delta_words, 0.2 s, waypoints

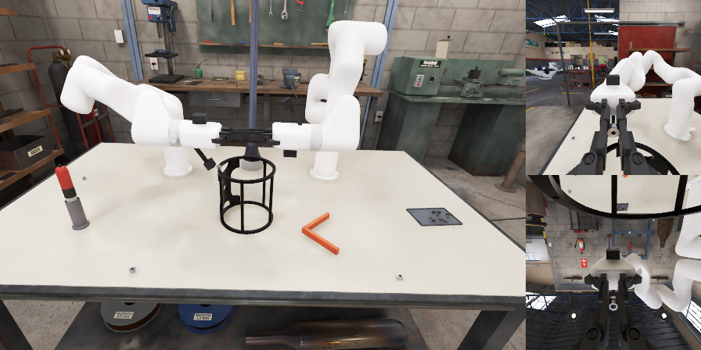R -64 252 715, 100 0 0, 0 0 100, 10. L -13 252 715, -100 -1 1, 1 0 100, 15. Camera 559, 1 46 89, 100 -3 0

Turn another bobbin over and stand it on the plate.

R right 0 open 14 L right 1 tipaway 0 close 15
